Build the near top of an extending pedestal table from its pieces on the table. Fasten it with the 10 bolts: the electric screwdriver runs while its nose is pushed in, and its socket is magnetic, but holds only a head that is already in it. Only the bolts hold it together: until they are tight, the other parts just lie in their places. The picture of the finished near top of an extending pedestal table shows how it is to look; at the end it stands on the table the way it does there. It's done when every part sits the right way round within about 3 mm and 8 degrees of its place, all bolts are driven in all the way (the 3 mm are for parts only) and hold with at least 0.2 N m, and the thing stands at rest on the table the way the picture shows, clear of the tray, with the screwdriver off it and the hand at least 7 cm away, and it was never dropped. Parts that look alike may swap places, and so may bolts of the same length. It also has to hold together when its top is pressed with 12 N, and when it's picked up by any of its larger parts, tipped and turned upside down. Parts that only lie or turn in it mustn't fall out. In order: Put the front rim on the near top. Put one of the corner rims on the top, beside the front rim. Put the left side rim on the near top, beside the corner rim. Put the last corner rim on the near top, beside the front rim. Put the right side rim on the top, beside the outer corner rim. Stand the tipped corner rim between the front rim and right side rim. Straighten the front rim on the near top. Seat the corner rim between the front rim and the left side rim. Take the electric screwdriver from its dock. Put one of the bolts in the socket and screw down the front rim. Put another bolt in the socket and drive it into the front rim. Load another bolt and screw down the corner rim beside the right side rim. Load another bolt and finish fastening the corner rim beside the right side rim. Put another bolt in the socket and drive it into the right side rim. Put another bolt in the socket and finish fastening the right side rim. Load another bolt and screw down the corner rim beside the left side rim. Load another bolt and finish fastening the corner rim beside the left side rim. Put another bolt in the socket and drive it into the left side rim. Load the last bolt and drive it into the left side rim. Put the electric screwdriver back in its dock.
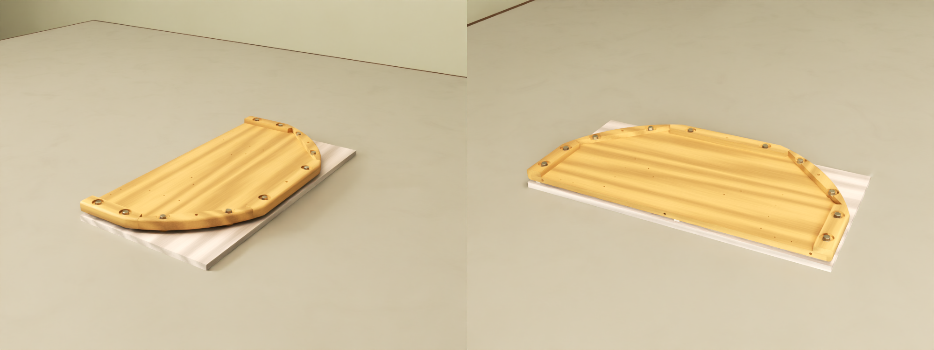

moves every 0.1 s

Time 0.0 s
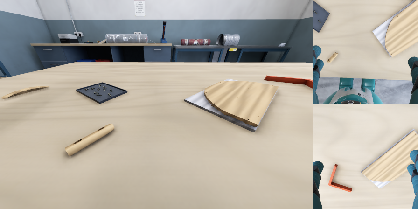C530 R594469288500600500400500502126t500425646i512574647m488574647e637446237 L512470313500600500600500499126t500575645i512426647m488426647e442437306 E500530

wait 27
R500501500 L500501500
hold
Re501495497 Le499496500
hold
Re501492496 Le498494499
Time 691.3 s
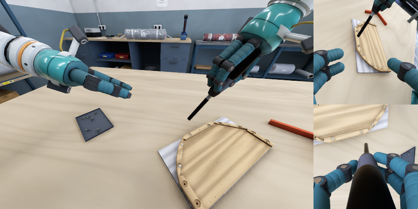C536 R536528307458591501419463454018t500483645i512519646m488517646e606479247 L476530299587548505530454416063t500540639i512461640m488461640e382529241 E512536

R523483539519470501500m500480492 L456504516471484516500
R520484534516474501500 L456505517474482516500e481473512
R517488527514478500500 L456507517477482517500t500499499i500502498m500502498
R511491519511484499500 L459509516488490518500t500497500i500502500m500502500
R507494511507491499500 L463511514500501518500t500491499i500506499m500506499
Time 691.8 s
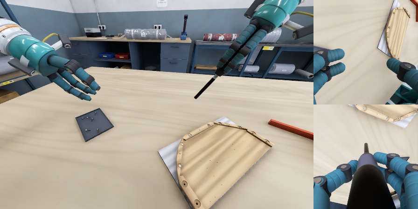C536 R544521321456590506445478420018t500483644i512519646m488517646e602478251 L454534307569573503563443448060t500539638i512462639m488462640e371514248 E512536

R503497505503496500500 L474510510511515515500t500484496i500511498m500511498
R501498502501499500500 L487510506520527511500t500480494i500515497m500515497
R500499500 L494509505524534509500t500482493i500515496m500515496
L495509504525538508500t500488494i500511496m500511496
L496509503524539508500t500496497i500505497m500505497
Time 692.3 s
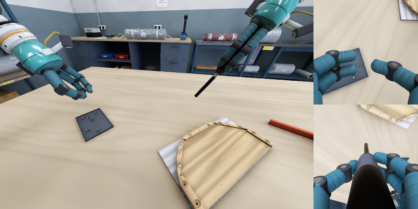C536 R545521323456590507448481417018t500483644i512519646m488517646e602477251 L445540311552585502528486405018t500515630i512480635m488480635e370508252 E512536

L496509503523539508500t500508502i500501495m500501495
Rt500529484 L496508504522540507500t500508501i500499496m500499496
L496509504521541507500t500502499i500501497m500502497
L496509504520541507500t500506498i500494499m500494499
L496508503519541507500t500501499i500498500m500498500
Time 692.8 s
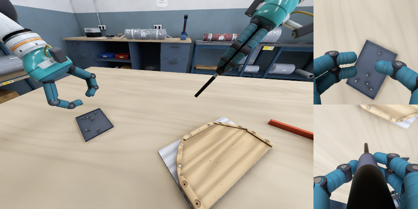C536 R545521323456590507447481417018t500483644i512519646m488517646e602477251 L442545313541591502453523415026t500522630i512479631m488479631e371505256 E512536

L497508503518542507500t500507500i500493500m500493500
L497508504517543507500t500501500i500499500m500499500
L496508504516543507500t500502500i500498500m500498500
L496507503515543507500t500498500i500501500m500501500
L496508502514543507500
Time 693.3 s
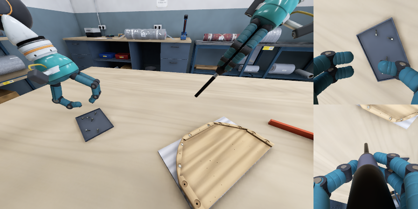C536 R545521323456590507447481417018t500483644i512519646m488517646e602477251 L440550315531595501407531478032t500525630i512476631m488476631e372502260 E512536

L497509503513543507500t500497500i500503500m500503500
Ri500473487 L496509504512544506500t500497499i500502499m500502499
L496508504511545506500t500494497i500505498m500505498
L496508503510545507500t500489494i500509496m500509496
L496509503509544507500t500486493i500512495m500512495
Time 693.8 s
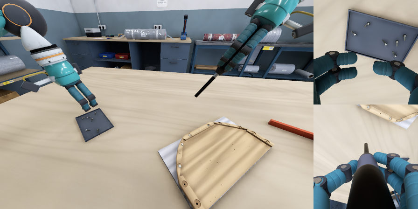C536 R545521323456590507447481417018t500483644i512519646m488517646e602477251 L438555317518598501427513568016t500516626i512483628m488483628e374499264 E512536

L497509503508545506500t500487494i500511495m500511495
L497509503506546506500t500491497i500509497m500509497
L496509503505545507500t500497501i500504500m500504500
L496509503505545507500t500508508i500495506m500495506
L496509502504546506500t500509507i500494506
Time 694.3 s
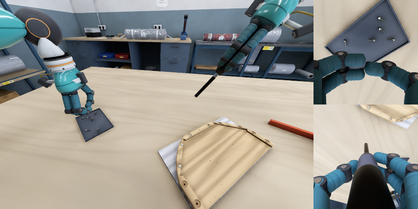C536 R545521323456590507447481417018t500483644i512519646m488517646e602477251 L435560319506600501505499600002t500509627i512490628m488490628e376497268 E512536

L497509502502545506500t500507505i500495504m500495504
L498512502501536505500
L499515501500525503500
L500515500500514502500
L500512500
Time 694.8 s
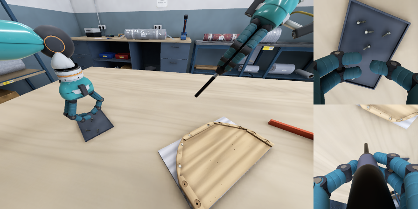C536 R545521323456590507447481417018t500483644i512519646m488517646e602477251 L434567320499600500552500585010t500514629i512487630m488487630e379497271 E512536

L499507500500501500500
hold
hold
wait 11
L500501500
L500505499
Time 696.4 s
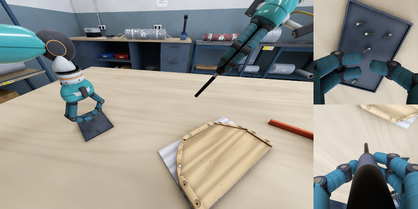C536 R545521323456590507447481417018t500483644i512519646m488517646e602477251 L434569320500600500553500585010t500514629i512487630m488487630e380498270 E512536

L499509499
L499512500
L499514500501499500500
L499512500
L500507500500500500500
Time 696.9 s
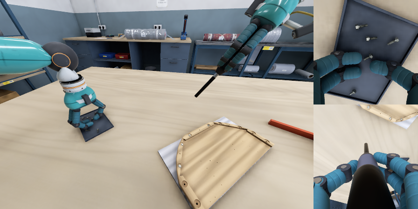C536 R545521323456590507447481417018t500483644i512519646m488517646e602477251 L434575320500600500552500586010t500514629i512487630m488487630e380501270 E512536

L500503500
L500502500
Li500500501
Lm500500501
Lt500501501
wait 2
Li500500501
hold
L500501500t500501501
L499500501
Li500500501
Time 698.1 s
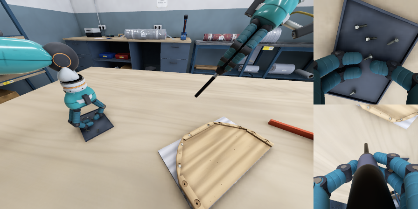C536 R545521323456590507447481417018t500483644i512519646m488517646e602478251 L434575320500600500552500585010t500514629i512487631m488487630e380501270 E512536

L500501501m500499501
hold
hold
Lt500495500i500505500m500505500
hold
Li500505500m500505500
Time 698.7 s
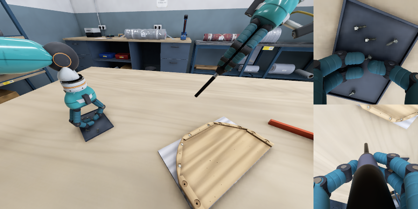C536 R545521323456590507447481417018t500483644i512519646m488517646e602477251 L433575320500600500552500585002t500510629i512491631m488491631e381501270 E512536

Lt500496500i500505500m500505500
L500501500t500497500i500505500m500505500
Lt500496500
Lt500499499i500501499m500501499
Lt500496497i500503498m500503498
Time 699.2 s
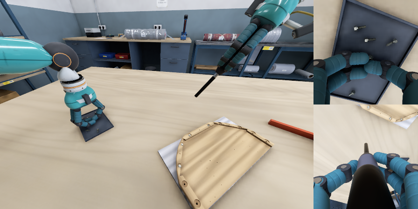C536 R545521323456590507447481417018t500483644i512519646m488517646e602477251 L433575320500600500552500585000t500507629i512496630m488495630e381501270 E512536

Lt500497498
Lt500498499i500502499m500502499
Li500502500
Lm500501500
hold
hold
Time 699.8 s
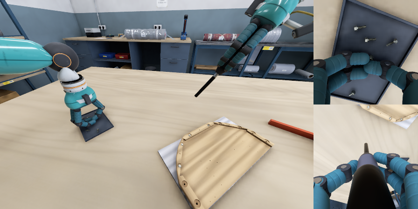C536 R545521323456590507447481417018t500483644i512519646m488517646e602477251 L434575320500600500552500585000t500506629i512497630m488496630e381501270 E512536

hold
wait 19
R500500500 L500499500
R497504500 L499494500
R494509501499499499500 L499487499500499500500
R494510500498499499500i500473488e495501505 L502480499500495499500
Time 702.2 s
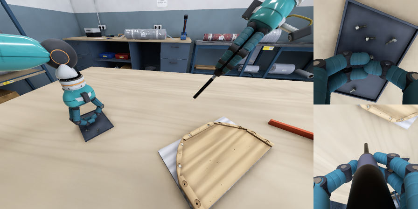C536 R544523323457590506448481417018t500483644i512519646m488517646e601478252 L433572320500600500552500586000t500506629i512497630m488496630e380500270 E512536

R495508500 L506477500499490497500
R498504500 L514483501498478494500
R500501500 L521491502496467491500
L525497501494462490500
L525498501492461490500
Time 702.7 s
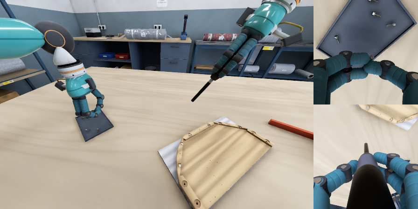C536 R543525323457590505448480417018t500483644i512519646m488517646e600479253 L442564320513599497507502600000t500506629i512497630m488496630e381501270 E512536

L526499502491461490500
L527499501490462490500
L526499501488463491500
L525498502486463491500
L526497502485463491500
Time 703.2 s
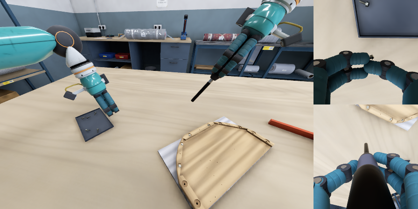C536 R543525323457590505448480417018t500483644i512519646m488517646e600479253 L457563321534594494442526577000t500506629i512497630m488496630e386508270 E512536

L525498501483464492500
L525499501481465492500
L526499501480465492500
L526498501479466493500t500498499m500502499
L525498502477467493500i500502499
